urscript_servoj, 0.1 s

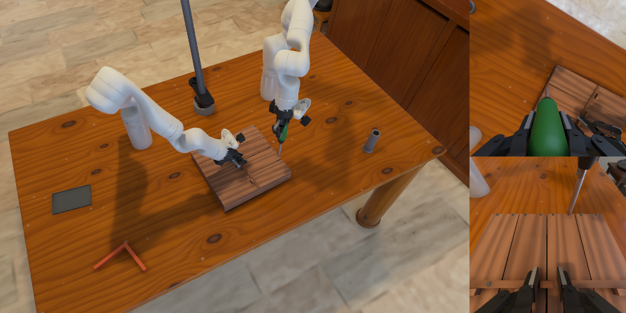R joints -9 46 -42 121 -47 13 120, 391 -9 850, -3 64 -77, 100 5 0, 28. L joints 2 24 -37 96 17 66 -73, 435 139 992, 1 2 -100, 50 -87 -2, 36. Camera 1078 -391 1966, -51 27 -82, 45 89 1
servoj([-0.1650, 0.8030, -0.7339, 2.1186, -0.8288, 0.2204, 2.0861]) # right
rq_move(172) # right
servoj([0.0326, 0.4190, -0.6426, 1.6794, 0.2976, 1.1435, -1.2786]) # left
rq_move(146) # left

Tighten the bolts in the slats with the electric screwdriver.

servoj([0.0373, 0.4290, -0.6356, 1.6999, 0.3054, 1.1128, -1.2860]) # left
rq_move(255) # left
